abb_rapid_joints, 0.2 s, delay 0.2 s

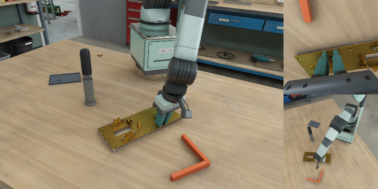R joints -89 64 -17 91 12 39 143, 132 432 31, 9 -22 -97, 95 30 2, 16. Camera 401 960 506, -28 -80 -53, -95 31 4
MoveAbsJ [-89.0,63.5,-16.8,90.6,12.5,39.3,142.5], vmax, fine, tool0;
g_MoveTo 16.4;

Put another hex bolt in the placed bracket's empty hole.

MoveAbsJ [-89.0,63.8,-16.8,90.5,12.7,39.3,142.3], vmax, fine, tool0;
g_MoveTo 21.0;
